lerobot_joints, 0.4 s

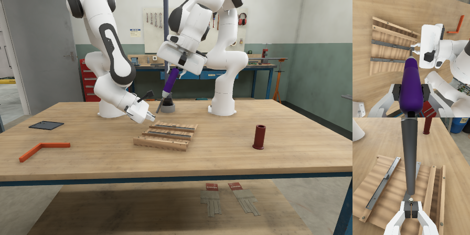R joints -12 20 38 142 94 39 25, 446 -71 869, 0 83 -56, 100 0 -1, 2. L joints 13 -12 23 139 38 43 10, 445 33 1069, 0 -42 -91, 0 -91 42, 33. Camera 1343 5 1186, -94 4 -33, 4 100 0
{"right_j1.pos": -12.3, "right_j2.pos": 19.7, "right_j3.pos": 37.6, "right_j4.pos": 142.2, "right_j5.pos": 93.8, "right_j6.pos": 39.2, "right_j7.pos": 25.5, "right_grip.pos": 2, "left_j1.pos": 12.8, "left_j2.pos": -12.4, "left_j3.pos": 22.7, "left_j4.pos": 139.1, "left_j5.pos": 37.8, "left_j6.pos": 43.1, "left_j7.pos": 9.8, "left_grip.pos": 42}

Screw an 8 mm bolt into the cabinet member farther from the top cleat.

{"right_j1.pos": -12.1, "right_j2.pos": 17.5, "right_j3.pos": 38.4, "right_j4.pos": 142.5, "right_j5.pos": 93.8, "right_j6.pos": 39.6, "right_j7.pos": 27.6, "right_grip.pos": 4, "left_j1.pos": 12.9, "left_j2.pos": -12.6, "left_j3.pos": 22.7, "left_j4.pos": 139.1, "left_j5.pos": 38.0, "left_j6.pos": 43.2, "left_j7.pos": 9.7, "left_grip.pos": 0}
